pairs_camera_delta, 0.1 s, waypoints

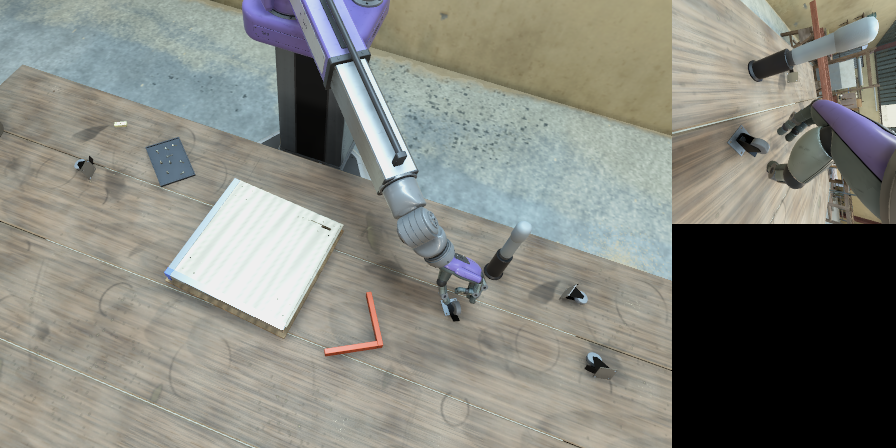R 277 165 1127, 3 88 48, 99 -11 13, 42, tips 15 19 122, 24 76 123, 6 76 123, -9 32 78, -18 32 70. Base. Camera 1107, 5 -53 -85

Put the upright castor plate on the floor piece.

position x=+0 y=+0 z=+11 rotation rx=+0.1 ry=+0.1 rz=+0.0 grip=-1 thumb thumb_x=+0 thumb_y=+0 thumb_z=+0 index index_x=+0 index_y=+0 index_z=+0 middle middle_x=+0 middle_y=+0 middle_z=+0 ring ring_x=+0 ring_y=+0 ring_z=+0 little little_x=+0 little_y=+0 little_z=+1 | base forward=+0 left=+0 turn_left=+0.0
